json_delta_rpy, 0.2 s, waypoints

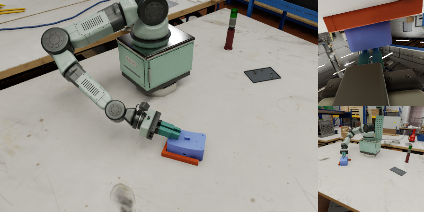R 350 -190 78, 78 58 -23, -59 81 1, 11. Camera 875 -688 816, -59 48 -65, 63 78 0

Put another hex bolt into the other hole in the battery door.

{}
